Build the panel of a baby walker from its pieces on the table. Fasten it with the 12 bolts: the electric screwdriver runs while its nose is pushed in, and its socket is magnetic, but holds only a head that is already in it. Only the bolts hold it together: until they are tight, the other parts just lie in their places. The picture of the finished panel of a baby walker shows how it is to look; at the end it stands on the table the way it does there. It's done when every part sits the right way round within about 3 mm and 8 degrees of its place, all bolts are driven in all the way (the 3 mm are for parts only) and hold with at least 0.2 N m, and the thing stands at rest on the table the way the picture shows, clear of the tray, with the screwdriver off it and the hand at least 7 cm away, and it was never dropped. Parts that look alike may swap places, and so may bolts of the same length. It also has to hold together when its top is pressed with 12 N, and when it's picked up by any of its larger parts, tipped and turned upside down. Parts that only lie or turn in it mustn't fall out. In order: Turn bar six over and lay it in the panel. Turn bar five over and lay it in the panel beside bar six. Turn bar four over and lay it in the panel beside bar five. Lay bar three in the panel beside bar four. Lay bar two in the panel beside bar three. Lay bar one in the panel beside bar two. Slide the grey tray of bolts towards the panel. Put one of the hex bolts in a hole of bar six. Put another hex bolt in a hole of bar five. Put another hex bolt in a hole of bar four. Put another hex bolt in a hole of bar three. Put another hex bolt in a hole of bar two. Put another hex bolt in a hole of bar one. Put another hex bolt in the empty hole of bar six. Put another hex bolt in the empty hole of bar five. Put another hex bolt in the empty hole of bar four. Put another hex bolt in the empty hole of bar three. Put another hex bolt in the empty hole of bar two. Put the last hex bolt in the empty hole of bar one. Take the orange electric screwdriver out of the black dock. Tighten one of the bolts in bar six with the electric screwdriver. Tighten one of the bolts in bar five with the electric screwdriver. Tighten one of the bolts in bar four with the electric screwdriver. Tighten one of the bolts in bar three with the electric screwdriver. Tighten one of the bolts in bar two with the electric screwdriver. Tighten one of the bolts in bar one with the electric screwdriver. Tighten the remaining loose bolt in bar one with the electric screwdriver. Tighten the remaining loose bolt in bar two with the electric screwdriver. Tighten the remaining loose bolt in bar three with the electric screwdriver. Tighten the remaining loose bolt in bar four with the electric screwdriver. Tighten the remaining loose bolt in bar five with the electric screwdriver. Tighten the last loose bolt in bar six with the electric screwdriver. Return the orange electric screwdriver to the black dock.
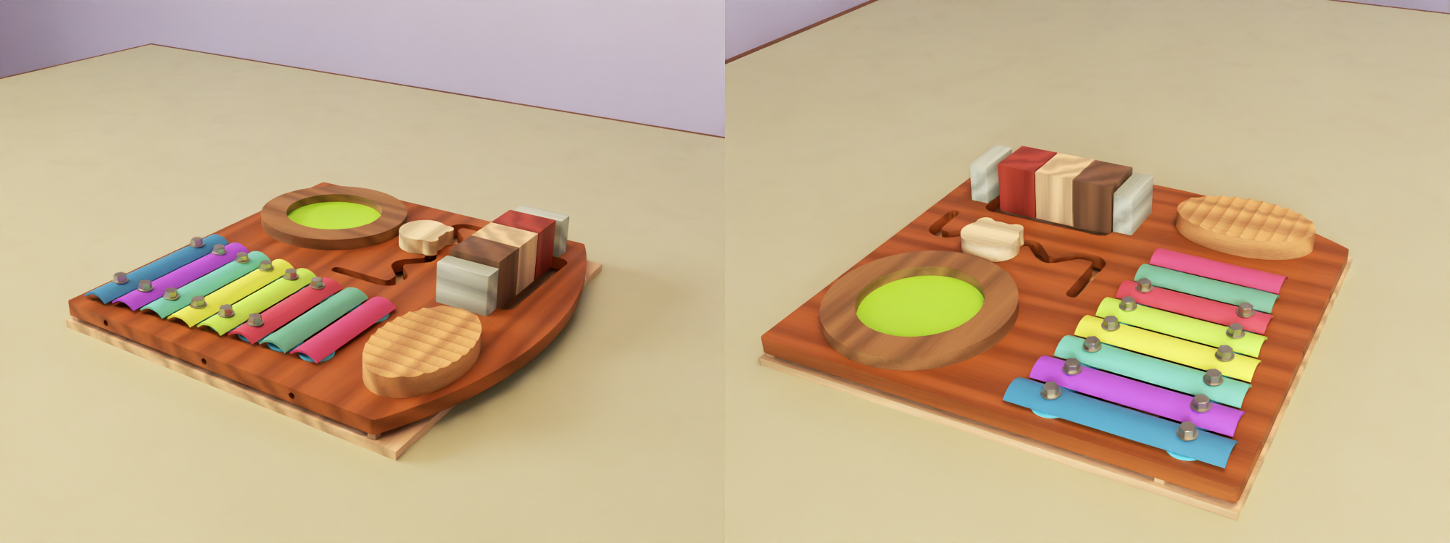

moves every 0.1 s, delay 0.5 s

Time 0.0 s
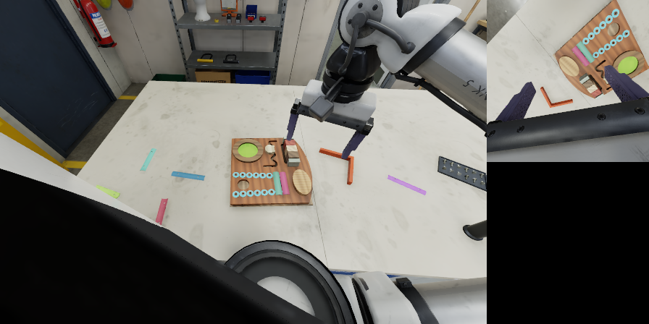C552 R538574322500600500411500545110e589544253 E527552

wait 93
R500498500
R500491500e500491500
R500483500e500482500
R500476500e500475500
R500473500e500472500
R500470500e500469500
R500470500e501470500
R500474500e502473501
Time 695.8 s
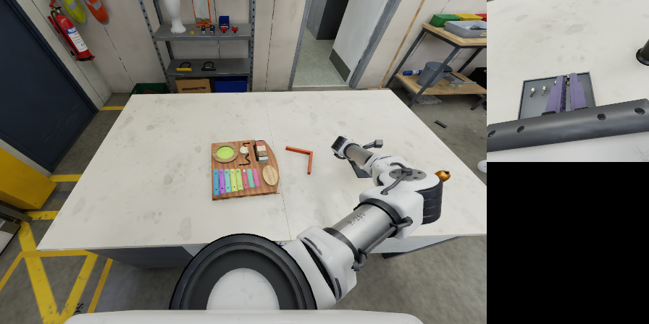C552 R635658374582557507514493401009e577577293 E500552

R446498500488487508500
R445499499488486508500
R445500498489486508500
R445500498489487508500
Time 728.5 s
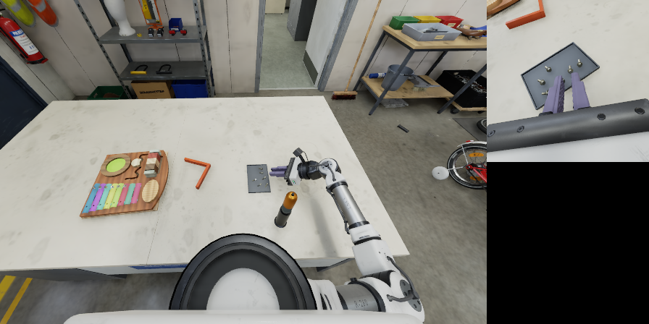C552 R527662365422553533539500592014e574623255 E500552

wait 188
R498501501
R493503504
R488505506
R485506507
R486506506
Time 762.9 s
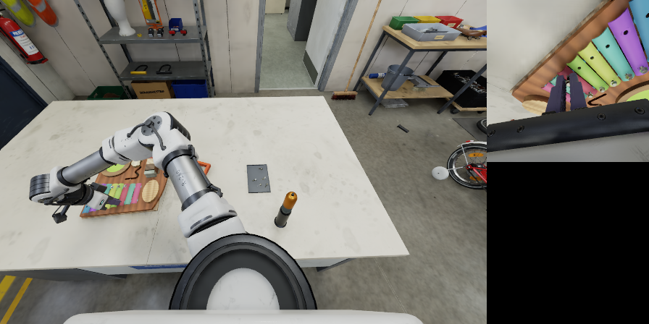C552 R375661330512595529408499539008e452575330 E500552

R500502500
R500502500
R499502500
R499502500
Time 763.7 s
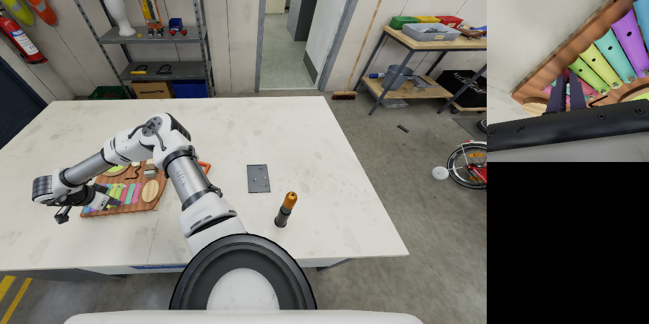C552 R376663330512595529408499539008e451575330 E500552

hold
hold
hold
hold
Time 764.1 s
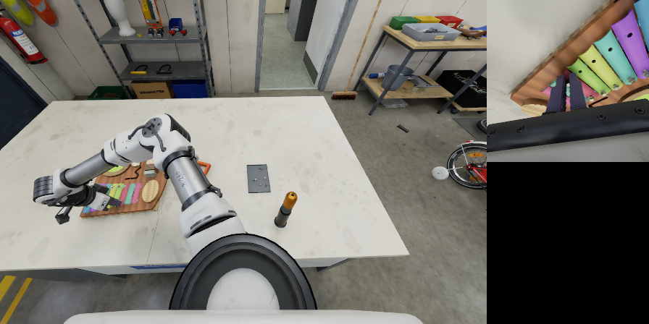C552 R375663330512595529408499539008e451576330 E500552

hold
hold
hold
hold
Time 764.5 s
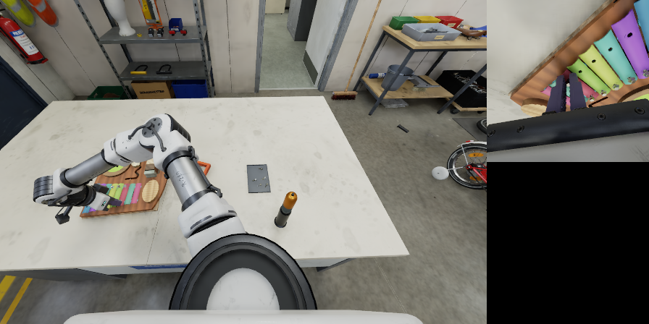C552 R375663330512595529408499539008e451576330 E500552

hold
hold
hold
hold
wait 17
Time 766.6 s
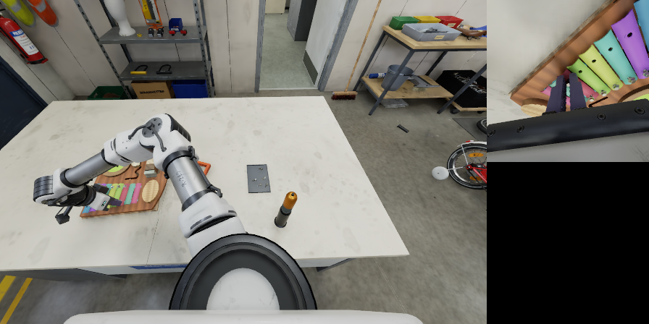C552 R375663330512595529408499539008e451576330 E500552

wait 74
R500500500
R500500500500500499506
hold
hold
hold
R500498500
R500492500
R501485500500501501500
R504478500499502501500
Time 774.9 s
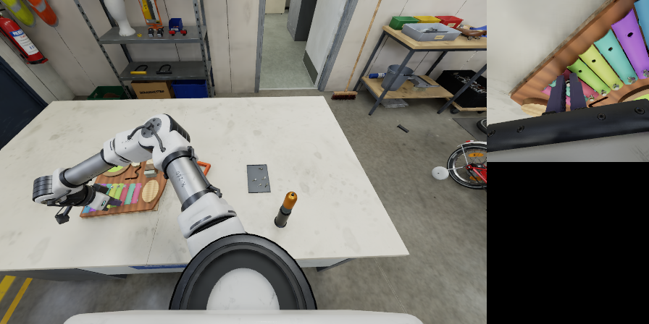C552 R375663330512595529408500539014e451576330 E500552

R512476501497503501500
R529479505493507502500
R544485509489511503500e551496522
R550487511488513503500
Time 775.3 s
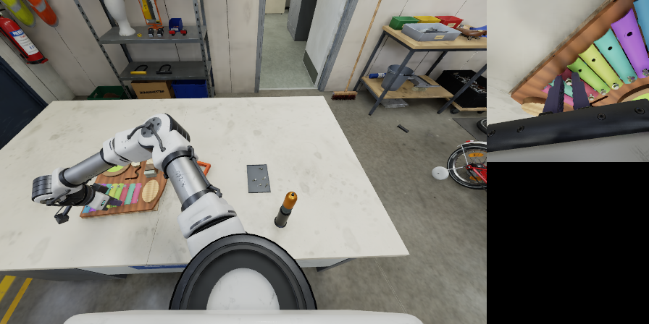C552 R376661330512595529408500539014e452574330 E500552

R551487510487513503500
R551487509487514504500
R551488509488514505500
R551490510488514506500
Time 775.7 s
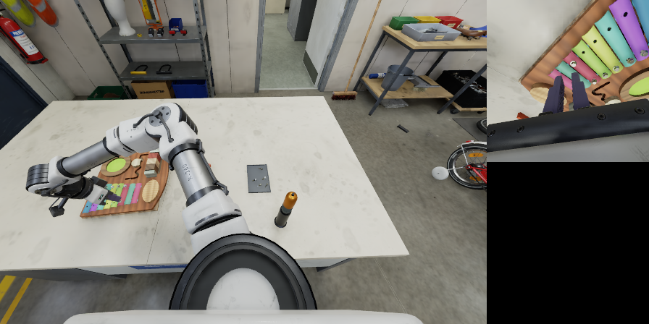C552 R384652332511597522411500546014e465569336 E500552

R551491511489514506500
R550491511489514507500
R549492510490514508500
R549496510491514509500
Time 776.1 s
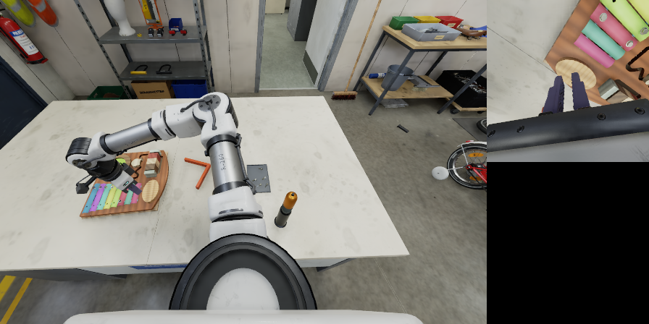C552 R405647336508600502422505562014e492569342 E500552

R548499510492514510500
R547500511493514510500
R546500511493515510500
R546501511494515510500
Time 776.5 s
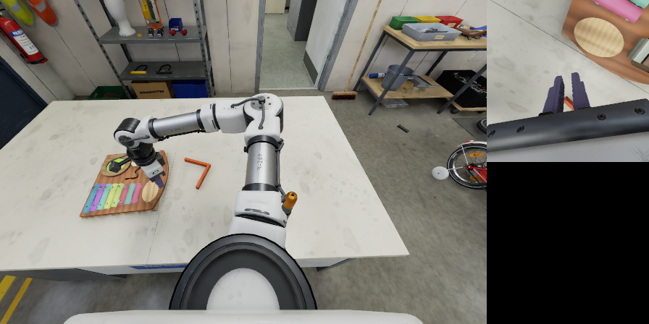C552 R426643340496599486435508575014e520571339 E500552

R546501512495515511500
R546502513496515511500
R545503513497515511500
R544505515498515511500
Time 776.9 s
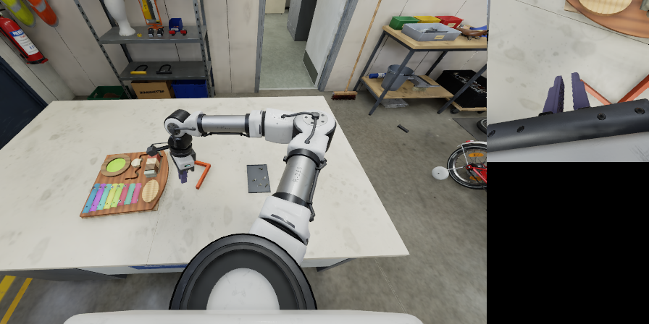C552 R446642344478595478450508586014e547577327 E500552

R544505515499515511500
R544506515500515511500
R544506514501515511500
R544508514501515510500
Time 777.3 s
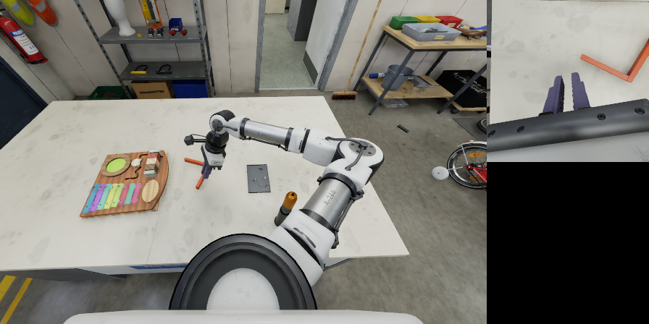C552 R465643349459589479469508595014e566585309 E500552

R545509515502516510500
R545509515502516510500
R546509514503516510500
R545511513504516510500
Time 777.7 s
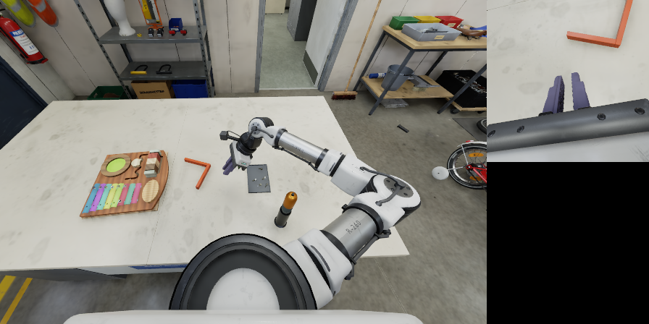C552 R484645355441580489490505599014e577594290 E500552

R545513513504516509500
R545514514504516509500
R542515514504515509500
R531519513503512507500
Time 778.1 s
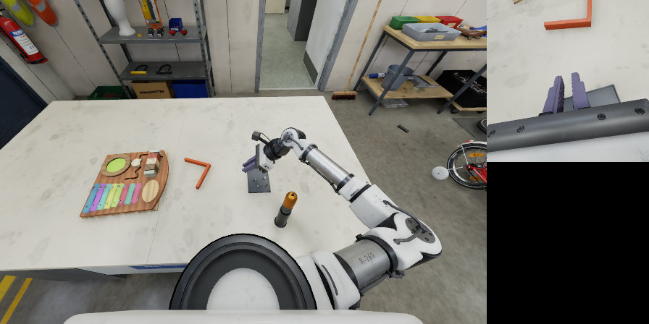C552 R505649361428569509515502599014e580604273 E500552

R517521511502508504500
R504519508501504502500
R498514505
R496507503
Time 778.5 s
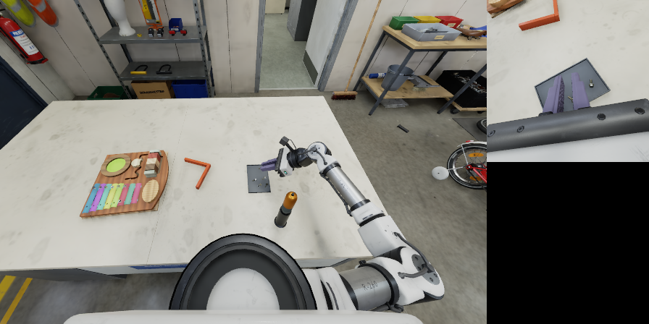C552 R521654366424559527534500594014e579614260 E500552

hold
R500501500
hold
hold
